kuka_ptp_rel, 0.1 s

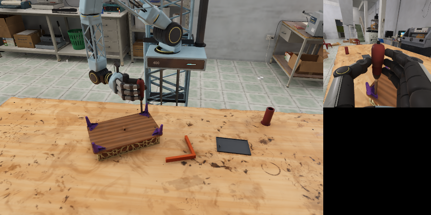R joints 48 49 -4 132 70 93 -91, 475 -107 204, 50 86 1, 86 -50 0, 29, tips 0 -26 175, 30 26 177, 0 26 178, -30 24 177. Torso joints 483. Camera 1359 60 702, -83 -6 -56, -8 100 2

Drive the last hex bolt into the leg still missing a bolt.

PTP_REL {A1 0.02, A2 0.17, A3 0.02, A4 -0.03, A5 -0.01, A6 -0.06, A7 -0.14}
GRIP(14.5)
